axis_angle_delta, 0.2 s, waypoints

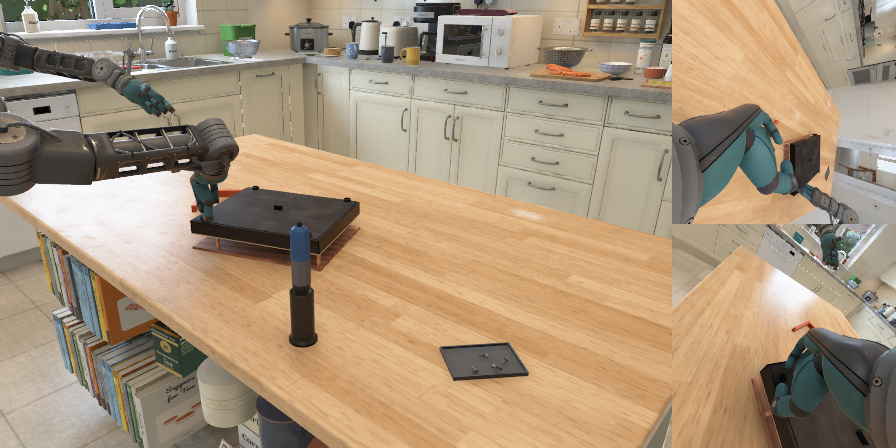R 450 -381 75, 1 4 -100, 16 99 4, 15, tips 17 26 106, 17 68 108, 7 43 74, -10 40 66. L 516 76 256, 0 -100 0, -71 0 71, 17, tips 17 -25 106, 17 -69 107, 6 -44 74, -10 -40 66. Base. Camera 74 -1481 521, 51 77 -38, 84 -55 -1

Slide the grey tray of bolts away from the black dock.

right position: 0.3 -0.1 1.5; gripper: 1.6; thumb: 0.0 0.0 0.0; index: 0.0 0.1 0.0; middle: 0.0 0.0 0.0; ring: 0.0 0.0 0.1
left position: 0.0 0.0 0.0; gripper: 1.7; thumb: 0.0 0.0 0.0; index: 0.0 0.0 0.0; middle: 0.0 0.0 0.0; ring: 0.0 0.0 0.0
